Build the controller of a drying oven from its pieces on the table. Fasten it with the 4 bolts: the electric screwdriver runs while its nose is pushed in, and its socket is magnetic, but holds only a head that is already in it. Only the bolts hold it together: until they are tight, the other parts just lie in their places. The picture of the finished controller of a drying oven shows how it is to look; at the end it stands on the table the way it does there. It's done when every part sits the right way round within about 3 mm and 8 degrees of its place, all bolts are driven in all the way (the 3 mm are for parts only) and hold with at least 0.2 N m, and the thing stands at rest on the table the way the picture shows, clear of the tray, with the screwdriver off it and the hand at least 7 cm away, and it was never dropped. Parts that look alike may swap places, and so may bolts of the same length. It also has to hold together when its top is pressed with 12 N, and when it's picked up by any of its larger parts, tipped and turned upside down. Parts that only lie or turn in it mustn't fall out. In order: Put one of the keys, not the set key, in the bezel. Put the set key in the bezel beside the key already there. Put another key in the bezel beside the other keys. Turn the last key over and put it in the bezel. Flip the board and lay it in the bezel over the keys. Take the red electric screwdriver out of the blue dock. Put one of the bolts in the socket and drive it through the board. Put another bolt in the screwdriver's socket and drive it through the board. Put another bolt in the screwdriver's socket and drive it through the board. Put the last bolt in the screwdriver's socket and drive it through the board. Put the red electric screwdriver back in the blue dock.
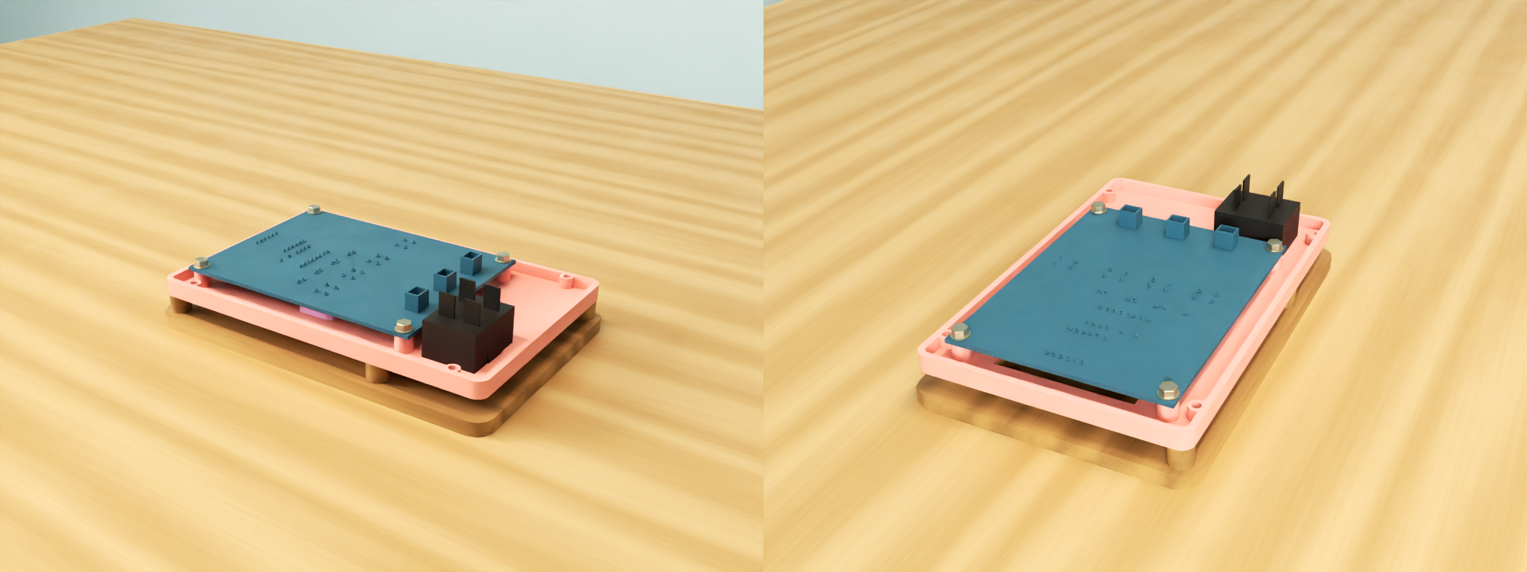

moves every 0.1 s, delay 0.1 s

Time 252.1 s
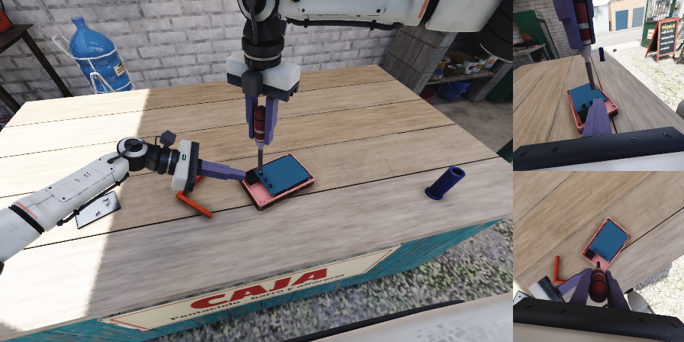C550 R507584344499600501587501451030e570511306 L496614340590543509510500400000e403572265

R546513513500475499500 L546514507499502508500
R545514512500475500500 L542515505499502507500
R543512511500476500500 L535513504500502506500
R540511510500477500500 L528512502500502505500
R533511509500481499500 L519509502500501503500
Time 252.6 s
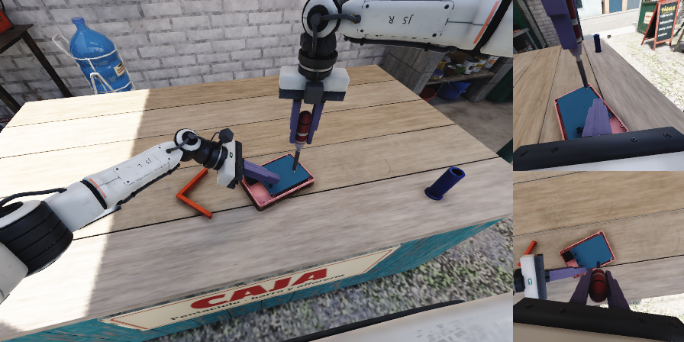C550 R532592350499600500600501496030e589517303 L519622343583555503505499400000e423570277

R525511507500485499500 L512506501500501502500
R517509505500489500500 L505503501
R511506503500493500500
R506502501 L500500500
R502500500501499500500
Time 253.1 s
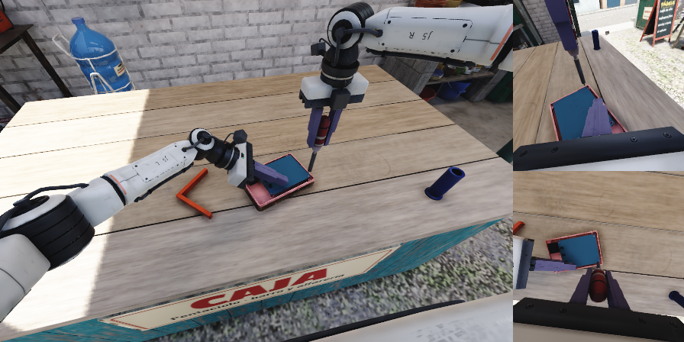C550 R543597353500600500598501518030e596521301 L524624343582557502503499400000e430569279

hold
R499499500500500500500
hold
hold
hold
